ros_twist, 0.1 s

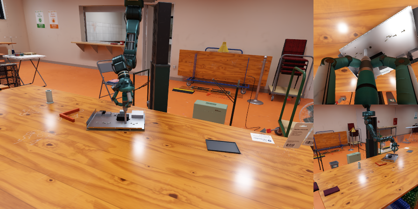R 162 478 120, -1 1 -100, 36 -93 -1, 24, tips 0 -21 136, 19 11 136, -16 9 136. Base. Camera 200 1485 494, -19 -92 -34, -98 19 5

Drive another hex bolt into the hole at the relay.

twist: {linear: {x: 0.009, y: -0.001, z: 0.000}, angular: {x: 0.00, y: 0.00, z: 0.00}}
gripper: {position: 0.009}
thumb: {thumb_x: 0.000, thumb_y: 0.000, thumb_z: 0.000}
index: {index_x: 0.000, index_y: 0.000, index_z: 0.000}
middle: {middle_x: 0.000, middle_y: 0.000, middle_z: 0.000}
cmd_vel: {linear: {x: 0.000, y: 0.000}, angular: {z: 0.00}}
